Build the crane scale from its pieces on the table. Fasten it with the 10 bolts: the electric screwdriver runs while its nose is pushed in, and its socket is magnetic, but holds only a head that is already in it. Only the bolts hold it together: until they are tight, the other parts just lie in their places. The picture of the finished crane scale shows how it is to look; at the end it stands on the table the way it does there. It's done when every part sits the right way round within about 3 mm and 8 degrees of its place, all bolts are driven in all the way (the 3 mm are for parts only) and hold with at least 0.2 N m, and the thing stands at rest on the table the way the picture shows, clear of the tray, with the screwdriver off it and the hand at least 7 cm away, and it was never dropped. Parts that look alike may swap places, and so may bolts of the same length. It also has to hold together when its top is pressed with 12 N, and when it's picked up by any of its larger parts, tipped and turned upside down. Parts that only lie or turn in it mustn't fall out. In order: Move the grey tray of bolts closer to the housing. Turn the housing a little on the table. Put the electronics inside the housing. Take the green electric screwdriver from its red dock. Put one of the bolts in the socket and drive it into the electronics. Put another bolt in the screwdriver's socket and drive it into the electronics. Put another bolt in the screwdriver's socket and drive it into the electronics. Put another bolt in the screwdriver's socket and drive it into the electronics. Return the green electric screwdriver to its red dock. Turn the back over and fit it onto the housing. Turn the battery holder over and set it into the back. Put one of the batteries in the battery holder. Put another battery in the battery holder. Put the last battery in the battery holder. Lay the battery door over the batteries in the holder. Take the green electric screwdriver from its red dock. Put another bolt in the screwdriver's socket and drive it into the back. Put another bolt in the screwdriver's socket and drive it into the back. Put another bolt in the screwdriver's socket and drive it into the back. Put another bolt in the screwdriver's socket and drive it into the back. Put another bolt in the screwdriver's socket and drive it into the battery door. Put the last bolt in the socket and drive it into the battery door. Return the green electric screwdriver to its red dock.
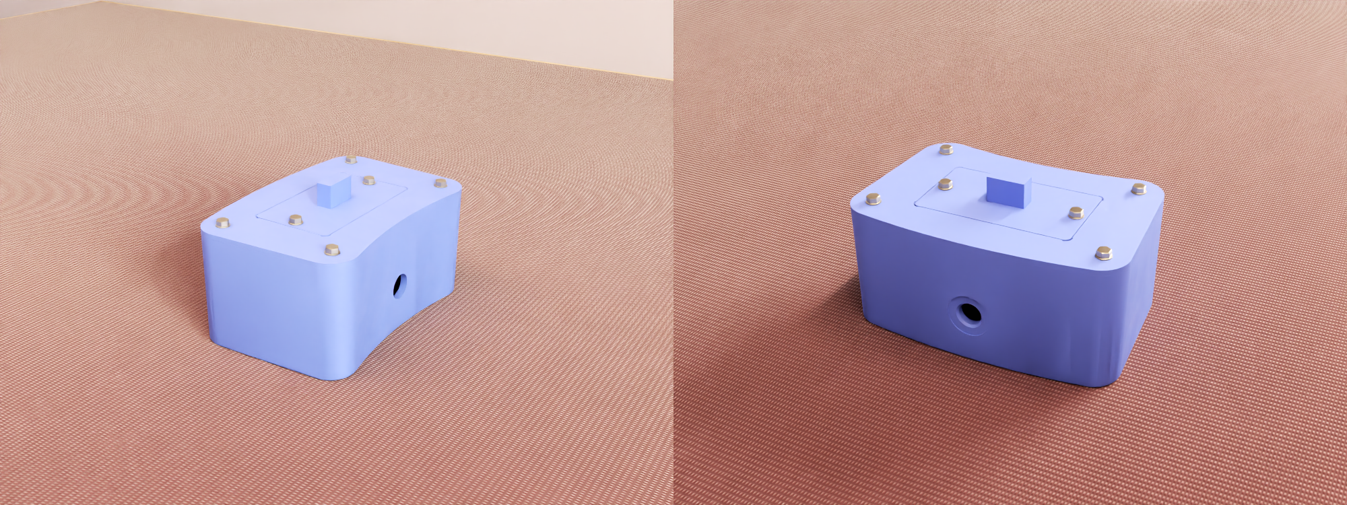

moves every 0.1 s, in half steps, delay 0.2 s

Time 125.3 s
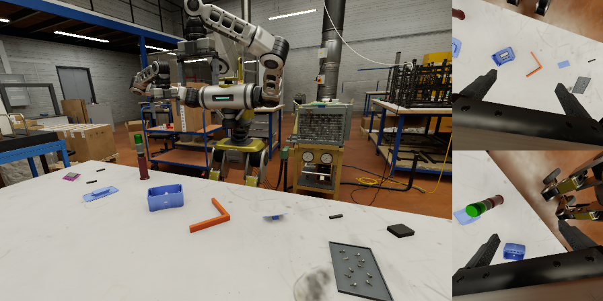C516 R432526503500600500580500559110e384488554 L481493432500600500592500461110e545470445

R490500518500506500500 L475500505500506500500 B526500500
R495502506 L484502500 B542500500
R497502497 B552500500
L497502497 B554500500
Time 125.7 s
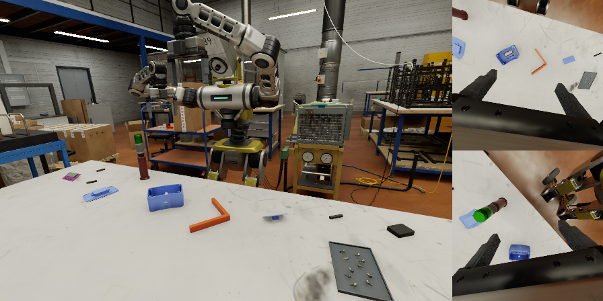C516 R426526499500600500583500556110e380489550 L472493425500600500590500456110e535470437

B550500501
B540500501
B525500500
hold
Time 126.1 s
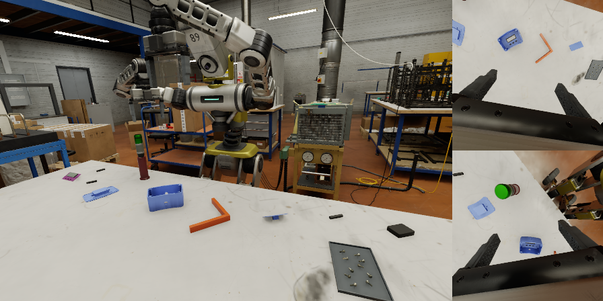C516 R416526479500600500583500556110e370490531 L462493405500600500590500456110e526470418

hold
L502498504
R500500500
hold
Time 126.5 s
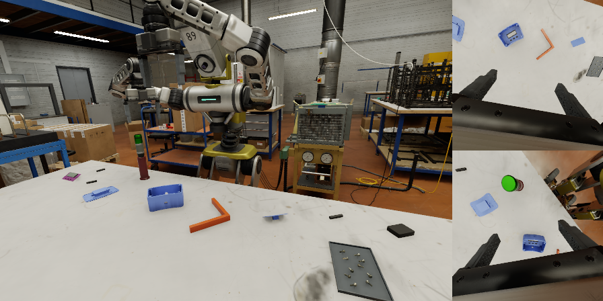C516 R416526478500600500583500556110e369490529 L461493404500600500590500456110e525470416

hold
hold
hold
hold
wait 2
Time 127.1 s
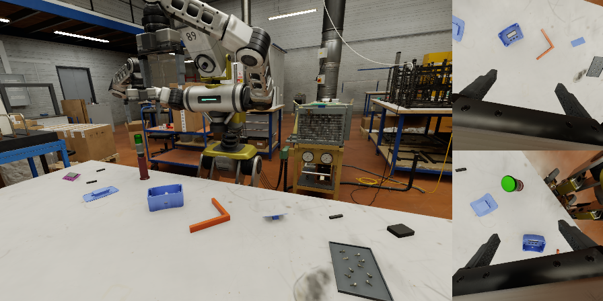C516 R416526477500600500583500556110e369490529 L461493404500600500590500456110e525470416

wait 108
L505506497500494500500
L518514491500486500500e524500494
L536528483503472500500
L555542476504454501500
L568558469504442501500
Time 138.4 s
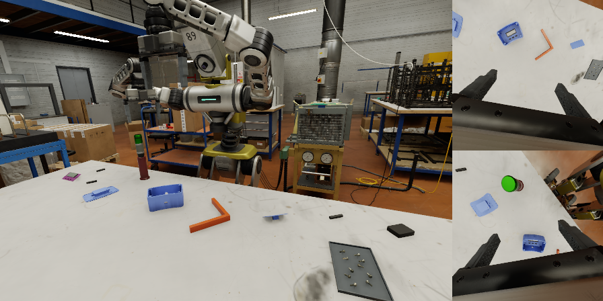C516 R416526477500600500583500556110e369489529 L465496402500600501594500466110e529470415

L577564465506438500500
L577564465506436500500
L577564465506436500500e585530496
L578562464504436501500
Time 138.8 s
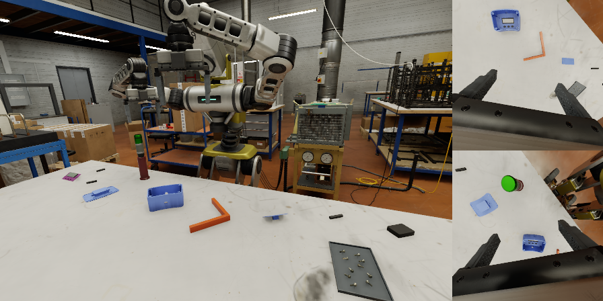C516 R416526477500600500583500556110e369490529 L480509395499600504599501511110e547478410

L581562464504436501500
L579564462506436502500
L576564463506436502500
L574562463503436503500
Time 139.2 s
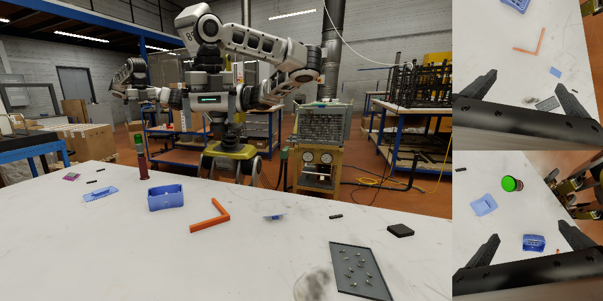C516 R416526477500600500583500556110e369490529 L497523387495600506583501556110e564485411

L575562464502438504500
L578562464502438504500
L577562465502436504500
L575564464502436504500e553526530
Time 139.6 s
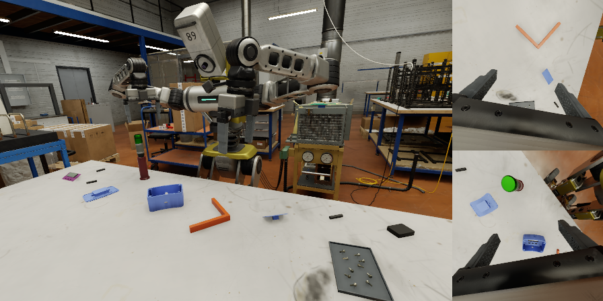C516 R416526477500600500583500556110e369490529 L513536379489599505549501587110e579493416

L572562462502436504500
L572564459502436504500
L573566460500436503500
L576564463499436504500
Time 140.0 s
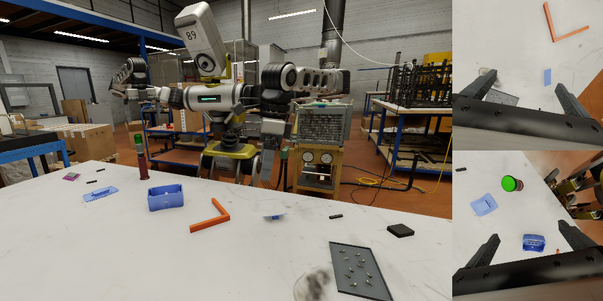C516 R416526477500600500583500556110e369489529 L529550371485599500502500600110e589499421

L578562464496436505500
L579562462496438505500
L579562462497438503500
L578562461497436503500
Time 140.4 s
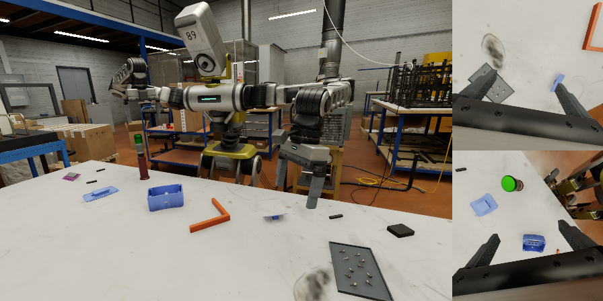C516 R416526477500600500583500556110e369489529 L546564363484598491456501590110e595504427

L579562460495436503500
L578562461495438503500
L576560463497438503500
L564558468497446503500
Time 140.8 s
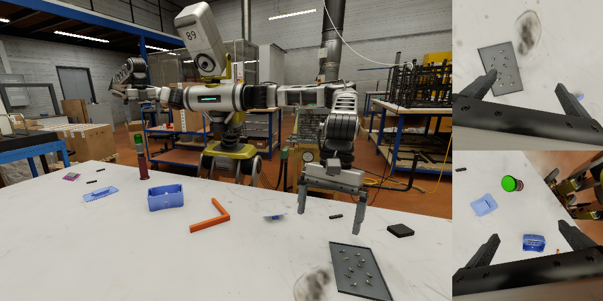C516 R416526477500600500583500556110e369489529 L563577354487598482420501560110e597507429

L546558474496460502500
L527550481497476500500
L510536488e485504484
L501520493
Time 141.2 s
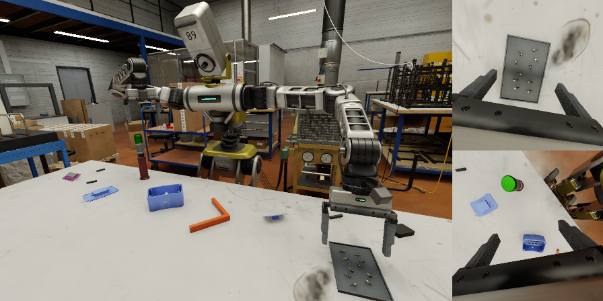C516 R416526477500600500583500556110e369489529 L573589349492597478405500532110e594510426

L500506497
L499502502500500500500
hold
hold
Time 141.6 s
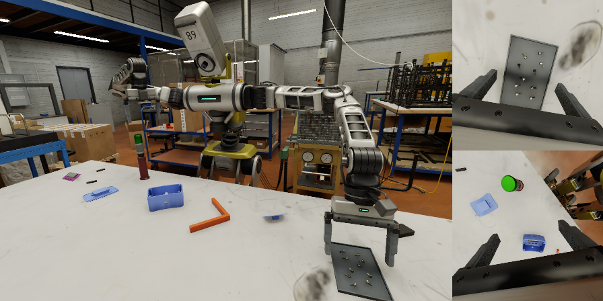C516 R416526477500600500583500556110e369489529 L573592348492597477405500532110e593510425

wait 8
L501504498
L501510498
L498516499
L500518497500498500500
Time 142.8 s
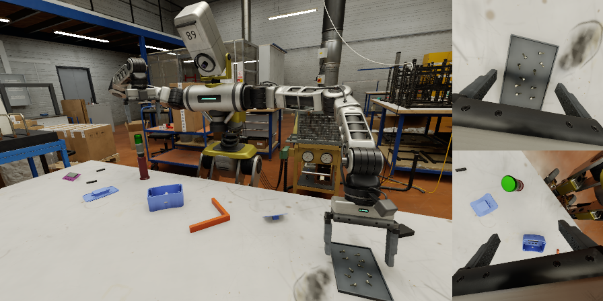C516 R416526477500600500583500556110e369489529 L574593348492597477405500532110e593511425

L498518496
L498516496
L500510497
hold
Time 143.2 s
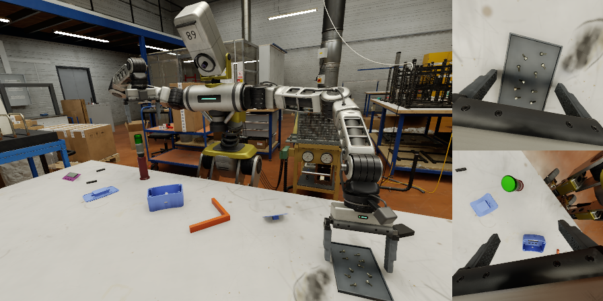C516 R416526477500600500583500556110e369489529 L573597347493597477405500531110e591512423

hold
L500500500500500500460
L500500500500500500460
L500500500500500500490
